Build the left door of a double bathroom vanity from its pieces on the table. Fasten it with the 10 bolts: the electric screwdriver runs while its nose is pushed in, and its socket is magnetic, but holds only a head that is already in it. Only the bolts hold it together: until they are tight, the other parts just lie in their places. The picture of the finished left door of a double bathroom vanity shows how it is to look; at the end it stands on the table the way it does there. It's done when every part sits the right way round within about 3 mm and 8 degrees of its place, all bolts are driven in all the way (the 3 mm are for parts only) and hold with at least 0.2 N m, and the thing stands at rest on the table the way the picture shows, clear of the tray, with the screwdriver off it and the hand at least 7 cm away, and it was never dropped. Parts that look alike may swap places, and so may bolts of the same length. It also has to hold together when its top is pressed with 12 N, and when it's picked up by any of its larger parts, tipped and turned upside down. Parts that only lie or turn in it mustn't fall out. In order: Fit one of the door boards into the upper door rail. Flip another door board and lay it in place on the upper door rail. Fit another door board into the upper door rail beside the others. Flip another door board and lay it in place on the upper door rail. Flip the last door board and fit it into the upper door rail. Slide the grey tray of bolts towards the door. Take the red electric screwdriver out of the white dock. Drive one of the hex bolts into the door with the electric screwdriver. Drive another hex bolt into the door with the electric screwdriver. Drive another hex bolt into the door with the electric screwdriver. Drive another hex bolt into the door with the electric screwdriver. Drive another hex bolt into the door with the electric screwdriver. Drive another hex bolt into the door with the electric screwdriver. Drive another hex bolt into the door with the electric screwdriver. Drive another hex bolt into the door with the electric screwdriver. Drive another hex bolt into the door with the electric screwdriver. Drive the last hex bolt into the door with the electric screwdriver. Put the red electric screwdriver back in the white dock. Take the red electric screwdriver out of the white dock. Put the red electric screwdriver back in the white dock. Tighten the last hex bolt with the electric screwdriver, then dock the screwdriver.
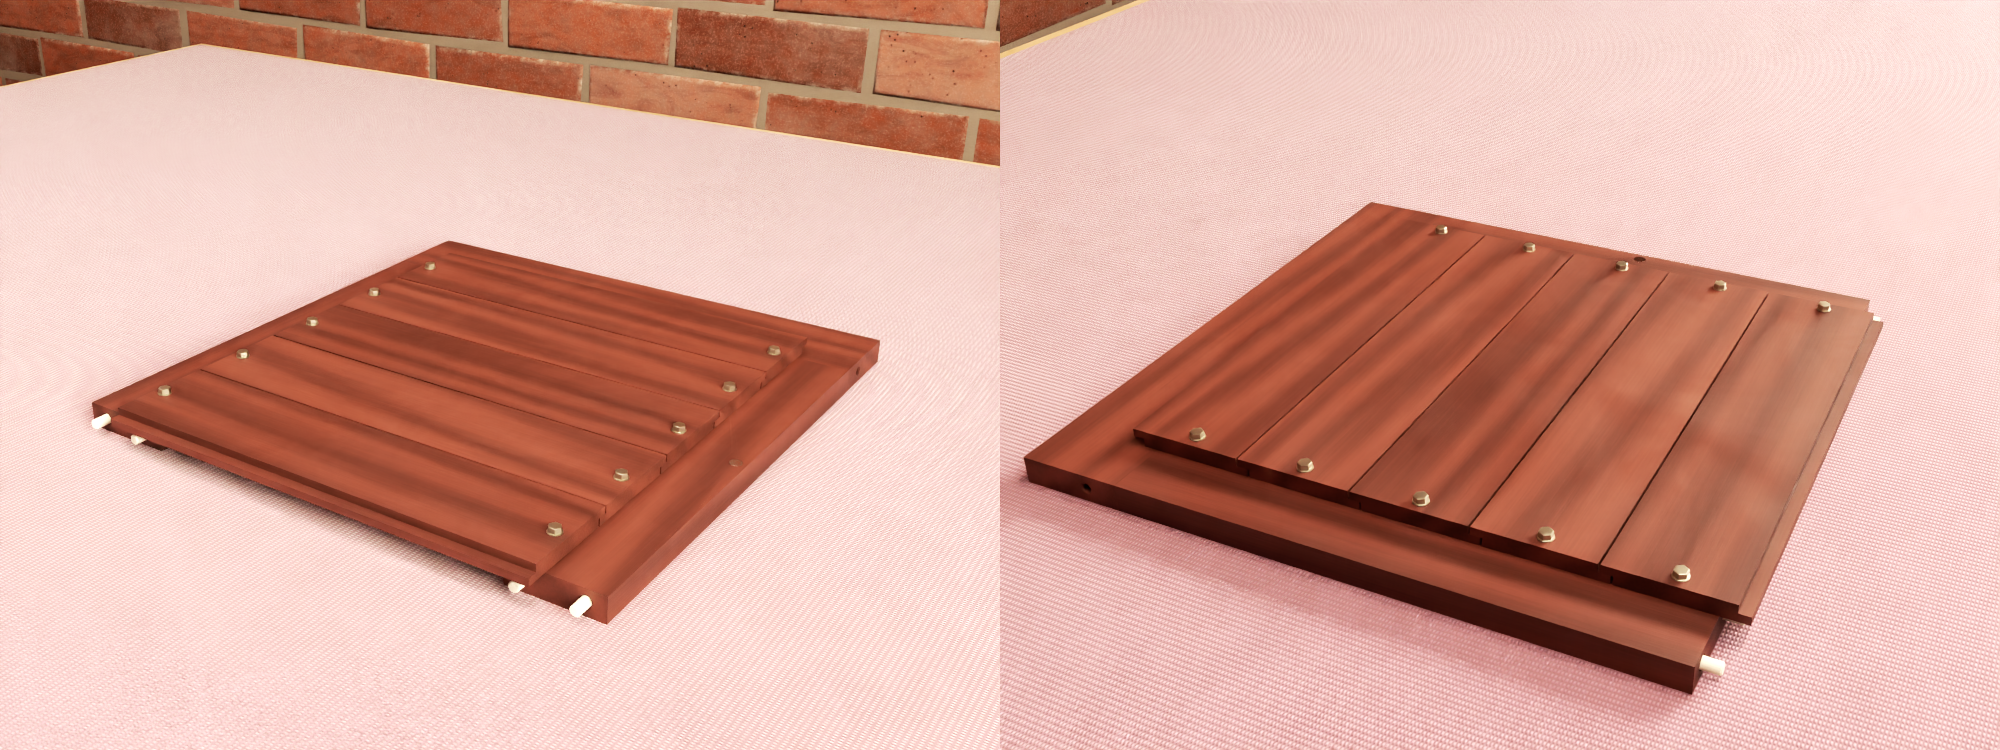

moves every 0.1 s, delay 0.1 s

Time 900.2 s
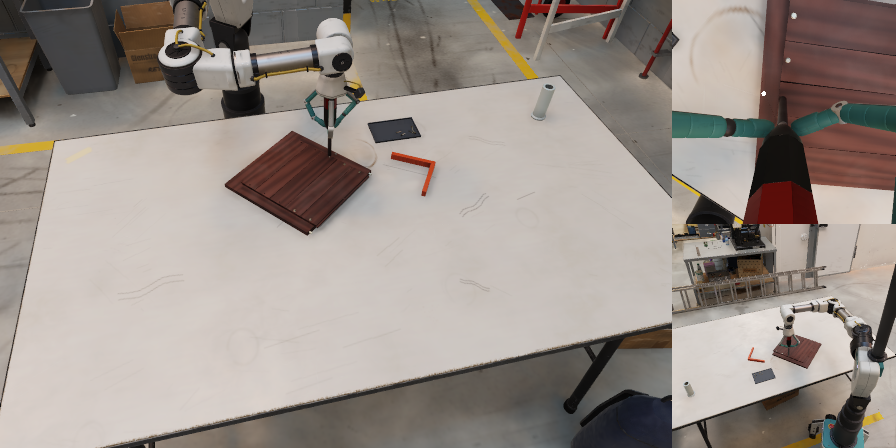C549 R495728536496600500414497450018t500484666i513506666m486506666e413659512

Rt500514492
hold
Rt500513492
Rt500514492
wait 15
Rt500513492
hold
Rt500514492
hold
hold
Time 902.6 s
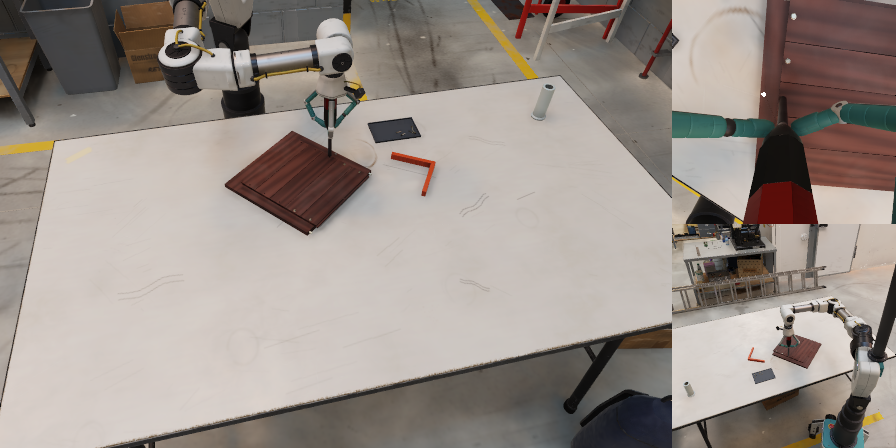C549 R495729536497600500414497450018t500484666i514506666m486506666e413659512

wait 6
R499501501
R499503501
R499504501
R499504501
hold
R500503501
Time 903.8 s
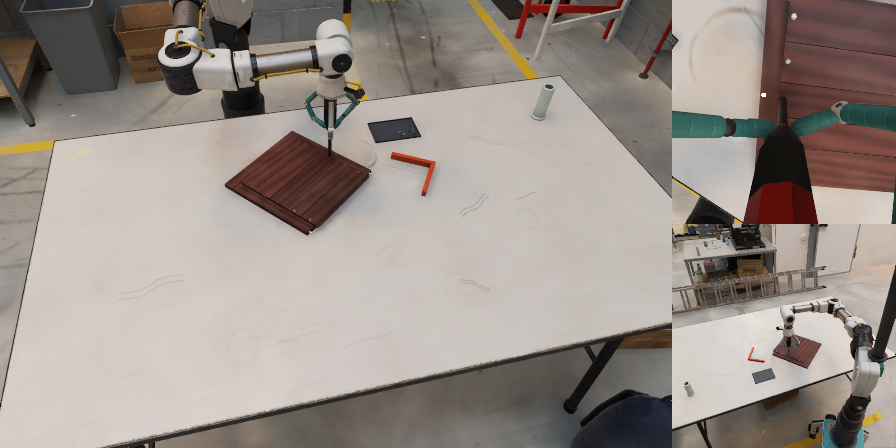C549 R495729536497600500414497450017t500484666i513506666m486506666e413659512

hold
hold
hold
R499502502
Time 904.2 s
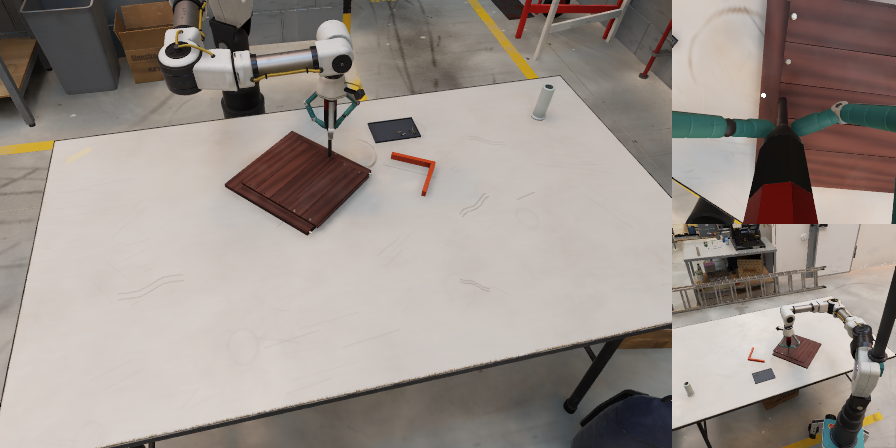C549 R495729536497600500414497450017t500484666i513506666m486506666e413659512

hold
hold
R499502501
hold
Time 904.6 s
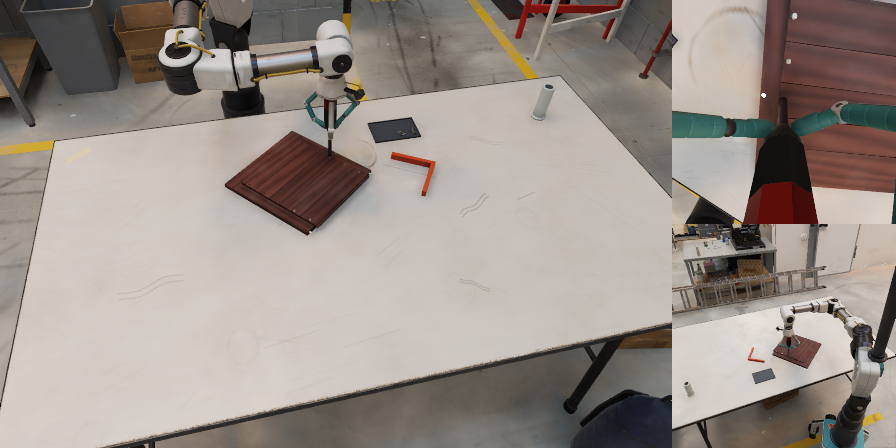C549 R495730536497600500414497450017t500484666i514506666m486506666e413659512

hold
R500502501
hold
hold
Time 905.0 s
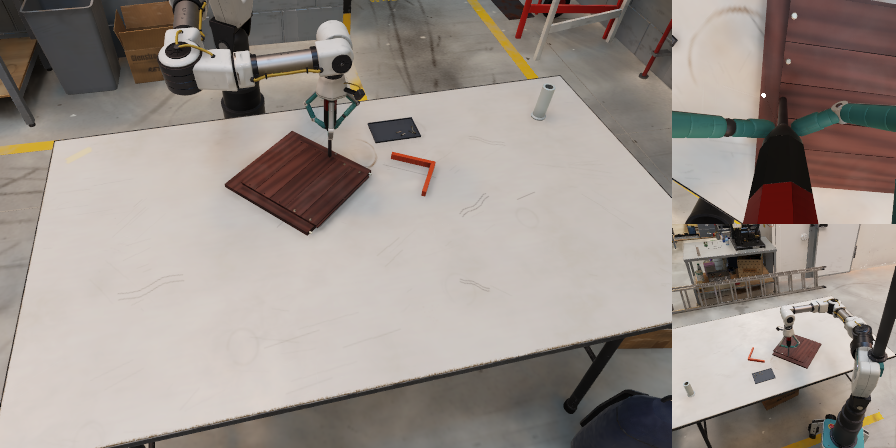C549 R495730536497600500414497450017t500484666i514506666m486506666e413659512

R499502501
hold
R499502501
hold
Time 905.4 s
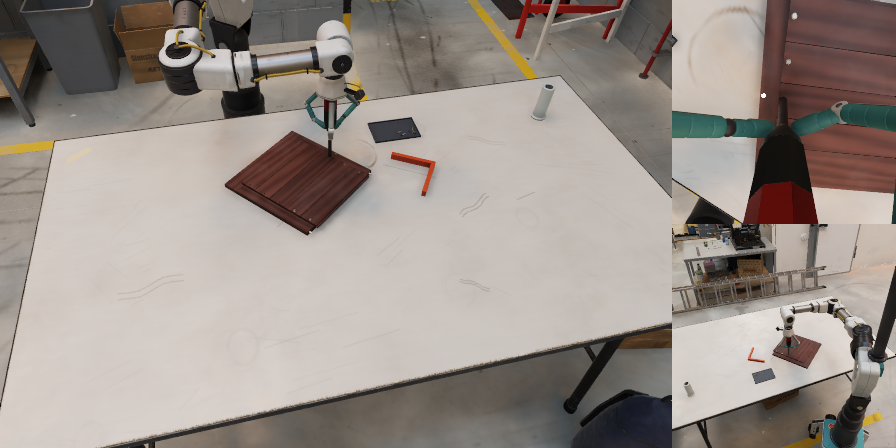C549 R495730536497600500414497450017t500484666i514506666m486506666e413659512

hold
R499502501
hold
hold
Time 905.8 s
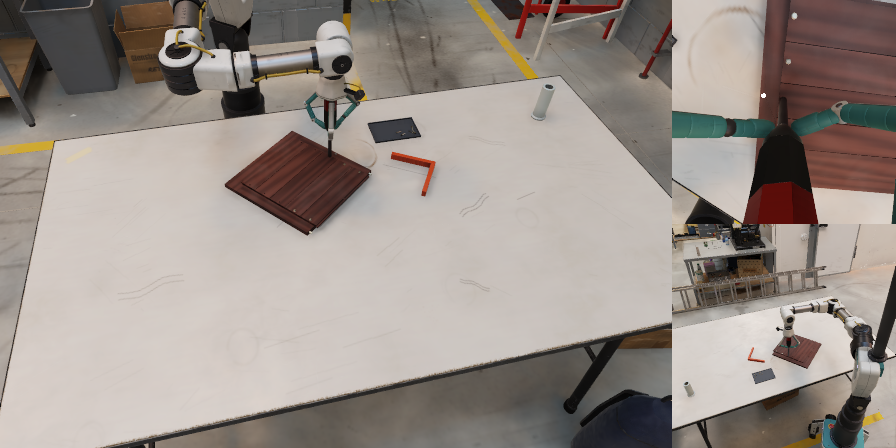C549 R495730536497600500414497450017t500484666i514506666m486506666e413659512

Rt500513492
R500502501
hold
Rt500514492
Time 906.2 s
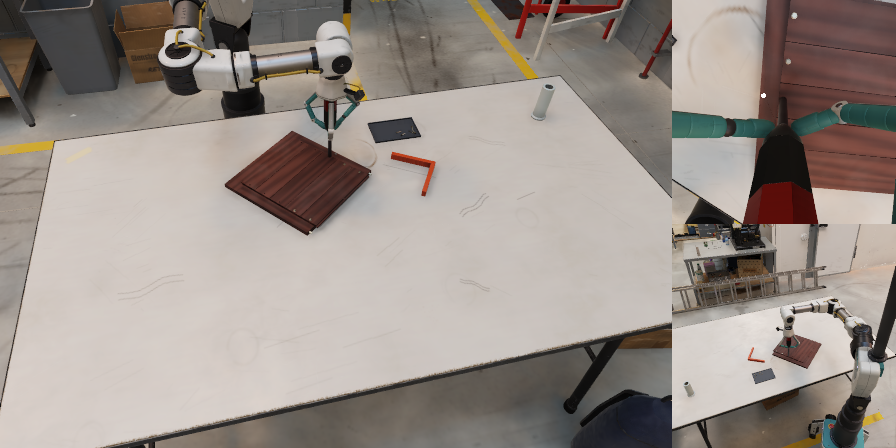C549 R495730536497600500414497450017t500484666i514506666m486506666e413659512

hold
hold
hold
R499503501
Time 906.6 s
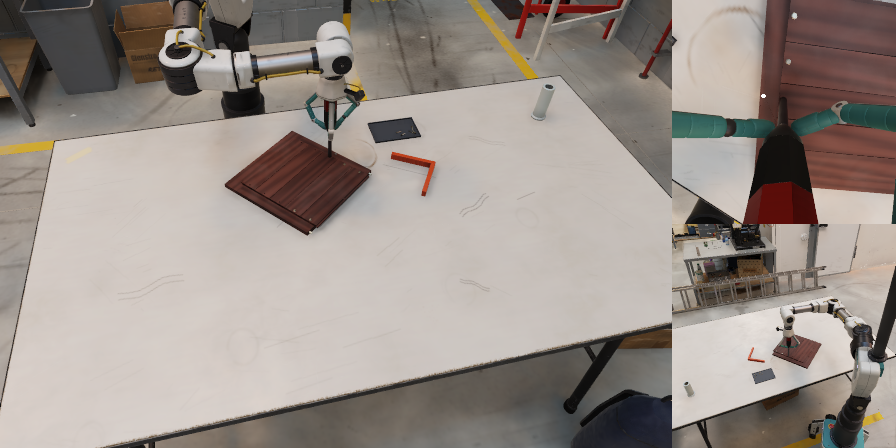C549 R495730536497600500414497449017t500484666i514506666m486506666e413659512

R499506501
R499507501
hold
hold
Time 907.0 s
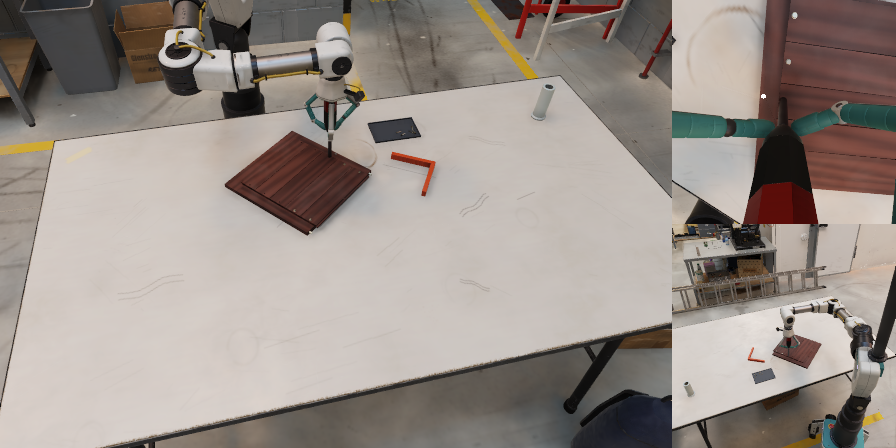C549 R495731536497600500414497449017t500485666i514506666m486506666e413660512

hold
hold
hold
hold
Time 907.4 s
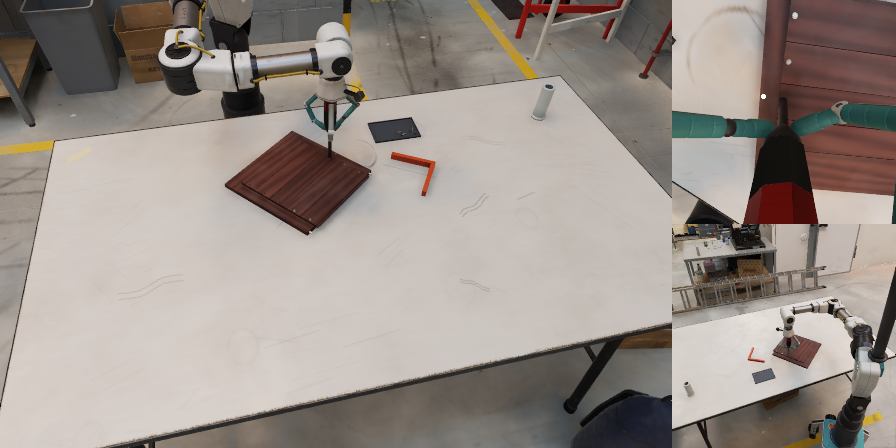C549 R495731536497600500414497449017t500485666i514506666m486506666e413660512

hold
R499505501
hold
Ri487499495m513489489
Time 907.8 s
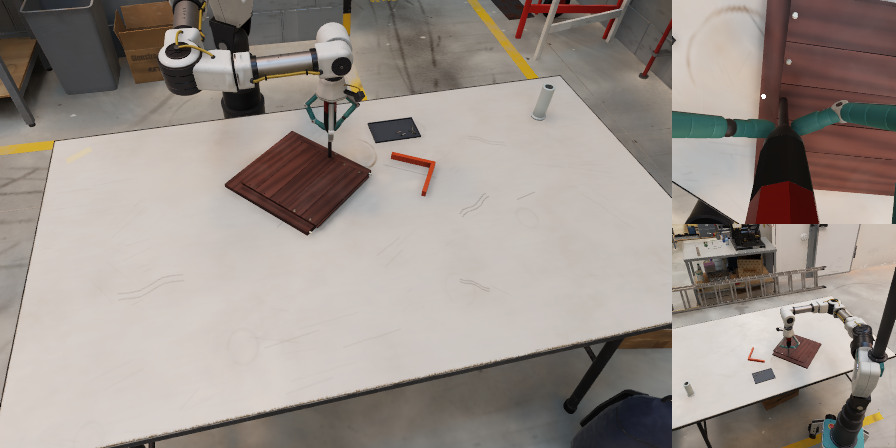C549 R495731536497600501414498449017t500486666i517503666m487505666e413660512

Rt500510496i482503494m513496495
R497505499t500506499i487500496m511500498
Rt500493507i503505505m497506507
R499497502t500492506m497506506
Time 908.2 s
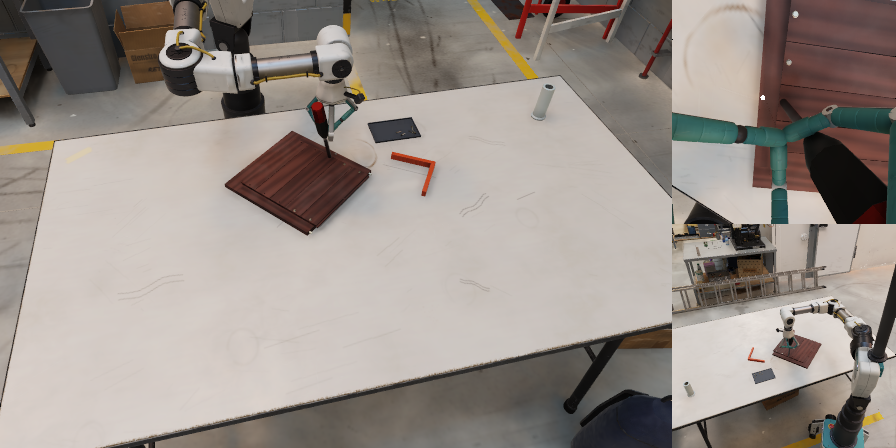C549 R495733536497600500414497449000t500497661i506502663m493499662e412660513

Rm497505504
hold
hold
hold
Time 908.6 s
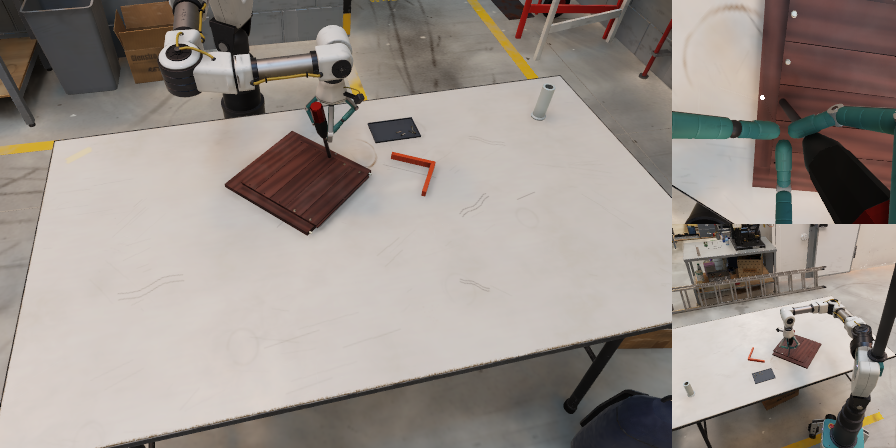C549 R495733536497600500414497450010t500489667i510506667m490506667e413660513

hold
Rt500495500i504503500m496503500
R500498501t500492500i506504500m493504500
R500497501t500496500i503502500m496502500
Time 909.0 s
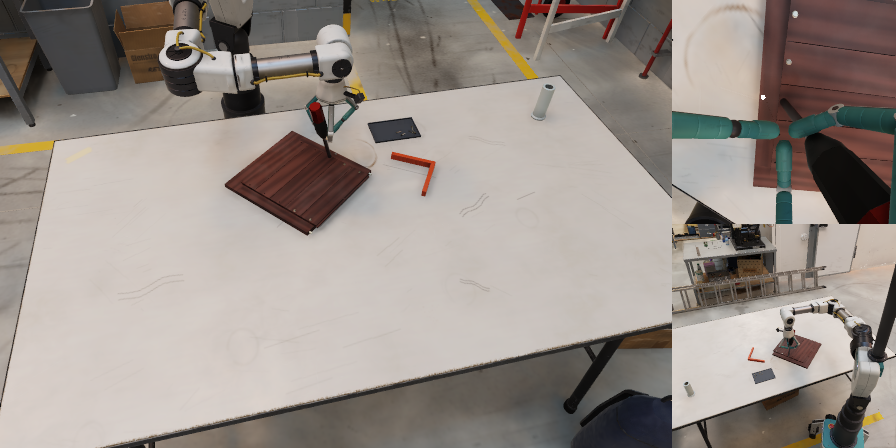C549 R495732536497600500414497450016t500486667i512507667m488507667e412660513

R499496501t500494500i506503500m494503500
R499496501t500496500i504502500m497502500
R499495501t500491500i508505500m492504500
Rt500497500i503502500m497502500
